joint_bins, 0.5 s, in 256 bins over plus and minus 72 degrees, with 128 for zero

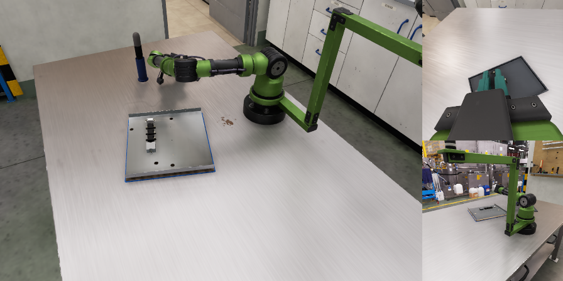R joints 3 84 -71 91 -142 -62 -73, 163 -431 23, -73 -42 -54, -50 87 -1, 14. Camera 634 802 752, -33 -66 -67, -90 44 0

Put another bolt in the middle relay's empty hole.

131 113 129 135 128 136 112 30
